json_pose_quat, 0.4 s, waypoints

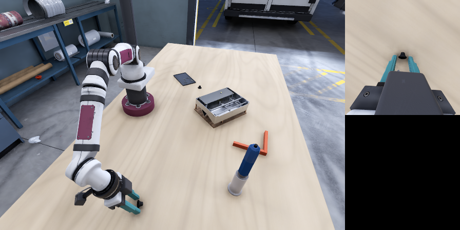R 220 -471 17, 29 16 -94, 50 -87 1, 33. Camera 400 -648 591, -23 71 -66, 95 30 0
{"arm": {"position": [0.220, -0.471, 0.017], "rotation": [0.040, -0.952, -0.255, -0.165], "gripper": 0.033}}

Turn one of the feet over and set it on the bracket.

{"arm": {"position": [0.222, -0.470, 0.017], "gripper": 0.027}}
